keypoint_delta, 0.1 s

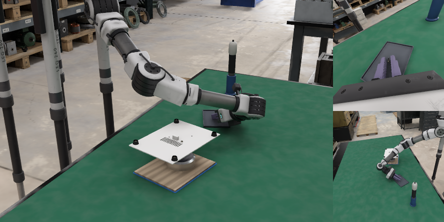R 182 652 1437, -46 47 76, 86 0 52, 14. Base. Camera 670, 0 40 92, 100 1 0

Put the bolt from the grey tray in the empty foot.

R499500501505500502497500497
